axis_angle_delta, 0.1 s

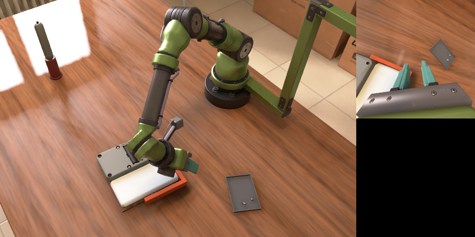R 343 207 79, -56 9 -83, -41 84 36, 32. Camera 687 625 912, -39 -52 -76, -80 59 0

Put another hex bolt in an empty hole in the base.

position: -0.6 1.0 -0.2; rotation: 0.08 -0.40 0.91 8.2
